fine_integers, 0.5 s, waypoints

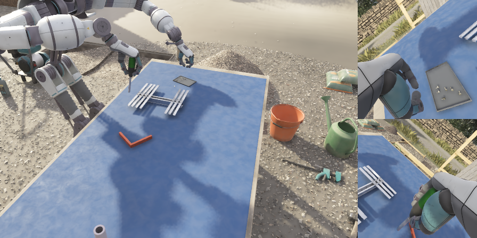R 624 -297 343, 0 -1 -100, 96 27 0, 22, tips 22 35 153, 34 78 155, 9 77 154. L 720 376 82, 0 -1 -100, -98 20 0, 0, tips 24 -44 133, 27 -72 135, 9 -54 93. Base. Camera 1231 -1418 968, -24 77 -59, 95 31 2
62409,-29696,34344,19004,24938,-45,2162,2152,3533,15299,3418,7773,15460,910,7695,15408,72046,37641,8204,19863,-24261,24,0,2416,-4418,13334,2724,-7244,13535,893,-5407,9263,0,0,0

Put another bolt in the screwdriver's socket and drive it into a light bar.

62318,-29897,34534,19005,24941,-5,667,2493,5930,14596,3088,6280,14956,820,6914,15088,71989,37542,8332,19878,-24275,7,55,2454,-4462,13303,2656,-7265,13532,890,-5454,9212,6,772,-1
